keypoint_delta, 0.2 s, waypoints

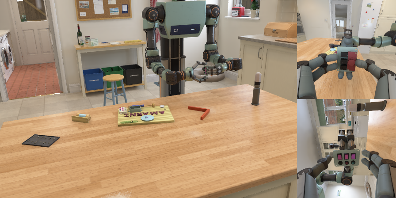R 345 417 1645, 95 -7 32, 7 100 1, 75, tips 0 -46 145, 12 45 146, -12 45 147. L 350 418 1648, -94 9 -33, -33 0 94, 37, tips 0 28 130, 12 -26 130, -12 -26 131. Base. Camera 617, -1 34 94, 100 4 0

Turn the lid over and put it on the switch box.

R500500500500496500500505500t500500500i500500500m500500500 L500500500505500486495500514t500497499i500503499m500502500 B500500500
